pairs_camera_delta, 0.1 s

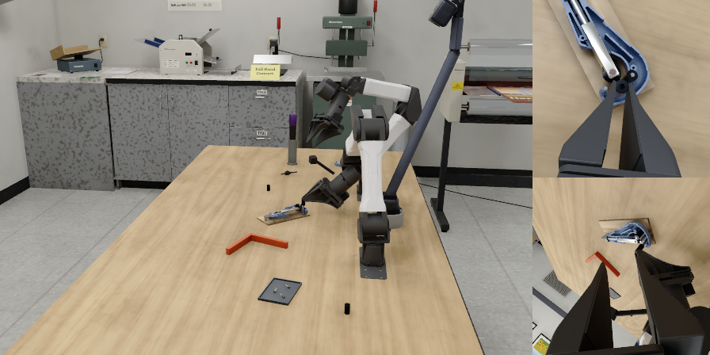R 162 -127 2020, -47 87 -16, 76 49 43, 30. L 133 67 1899, -71 64 30, 9 -35 93, 12. Camera 693, 0 -95 -30

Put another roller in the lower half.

R: rotation rx=+0.0 ry=+0.1 rz=+0.0 | L: position x=+1 y=+2 z=-1 rotation rx=-0.4 ry=+0.0 rz=+0.1 grip=-10
